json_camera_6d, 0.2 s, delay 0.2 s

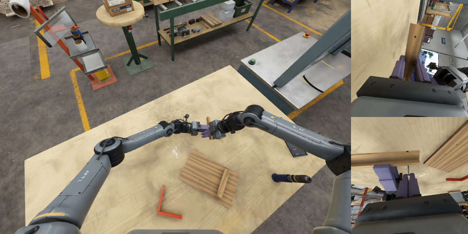R 173 108 702, -54 42 73, 16 90 -40, 6. L 207 76 745, 97 8 21, 22 -44 -87, 28. Base. Head 0 64. Camera 789, 0 -44 -90
{"right": {"position": [0.173, 0.108, 0.702], "rotation": [0.827, 0.103, 0.553, 0.156, 0.903, -0.401], "gripper": 0.006}, "left": {"position": [0.207, 0.076, 0.745], "rotation": [-0.023, -0.897, 0.442, 0.224, -0.436, -0.872], "gripper": 0.028}, "base": [0.000, 0.000, 0.000], "head": [0.002, 1.118]}

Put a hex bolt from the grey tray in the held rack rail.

{"right": {"position": [0.174, 0.109, 0.704], "rotation": [0.826, 0.097, 0.556, 0.163, 0.902, -0.400], "gripper": 0.001}, "left": {"position": [0.207, 0.076, 0.745], "rotation": [-0.023, -0.897, 0.442, 0.224, -0.436, -0.872], "gripper": 0.000}, "base": [0.000, 0.000, 0.000], "head": [0.004, 1.118]}
